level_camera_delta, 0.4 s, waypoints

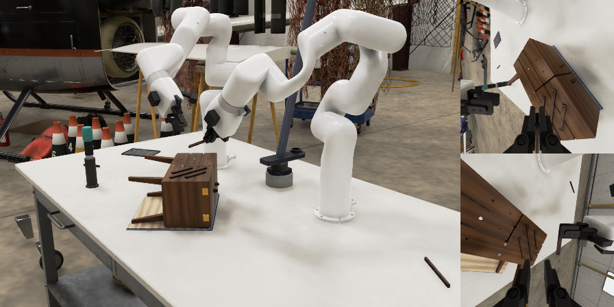R -166 348 1578, 41 71 -57, 41 -71 -58, 20. L -63 368 1489, -39 74 55, 55 67 -50, 5. Camera 635, 0 27 96, 100 2 0

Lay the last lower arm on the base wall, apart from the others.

R500500500500500500500 L465499557496513513495
